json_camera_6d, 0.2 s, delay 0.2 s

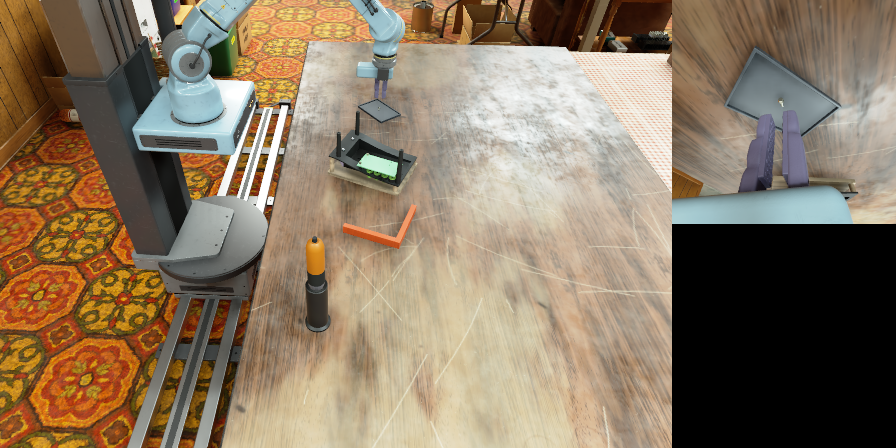R 137 -391 1421, -1 76 65, 99 9 -8, 9. Base. Camera 1508, 0 -72 -69
{"arm": {"position": [0.137, -0.391, 1.421], "rotation": [0.121, -0.646, 0.754, 0.993, 0.088, -0.084], "gripper": 0.009}, "base": [0.000, 0.000, 0.000]}

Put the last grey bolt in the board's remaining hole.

{"arm": {"position": [0.137, -0.368, 1.440], "rotation": [0.112, -0.647, 0.754, 0.994, 0.076, -0.083], "gripper": 0.010}, "base": [0.000, 0.000, 0.000]}
